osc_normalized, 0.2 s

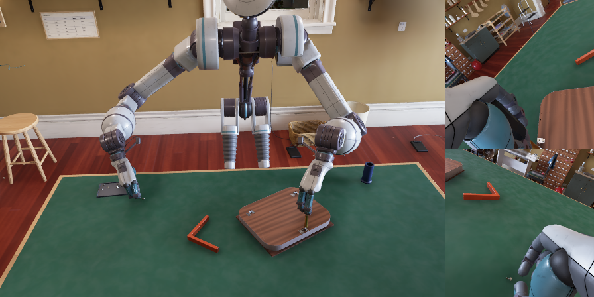R 536 -507 785, -7 21 -97, 98 19 -2, 2, tips 24 42 134, 27 75 135, 8 54 93. L 790 155 914, 0 0 -100, -88 48 0, 22, tips 24 -37 153, 34 -79 154, 8 -80 154. Base. Camera 1793 -144 1795, -85 0 -53, 2 100 -3

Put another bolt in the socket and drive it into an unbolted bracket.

[0.001, 0.006, -0.003, 0.000, 0.000, 0.000, 0.96, 0.000, 0.000, 0.000, 0.000, 0.000, 0.000, 0.000, 0.000, 0.000, 0.005, 0.002, 0.023, 0.002, 0.001, -0.044, 0.88, 0.000, 0.000, 0.000, 0.000, 0.000, 0.000, 0.000, 0.000, 0.000, 0.000, 0.000, 0.000]
